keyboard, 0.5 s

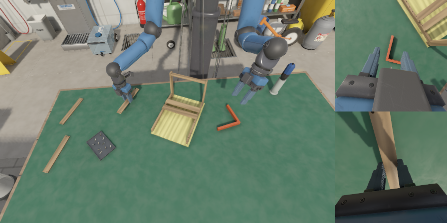R -289 747 633, 5 100 -1, 90 -5 -43, 29. L 281 572 467, -35 90 -24, -36 11 93, 49. Base. Camera 802, -5 81 58, 100 6 0

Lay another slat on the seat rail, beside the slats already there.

R> d82 r61 s20 k2 e14 l26 x29 L> a91 f8 w22 k4 e24 j23 x3
